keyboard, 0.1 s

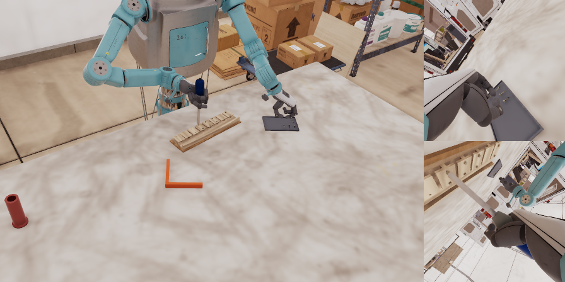R 18 893 1289, 26 2 -96, 96 -1 26, 0, tips 37 63 103, 19 34 73, 5 33 72. L 367 1018 1397, 0 100 0, -100 0 4, 0, tips 18 -36 106, 18 -58 108, 6 -44 74. Base. Camera 1060, 4 64 77, 100 -6 0

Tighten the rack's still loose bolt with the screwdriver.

R> f1 L> x1
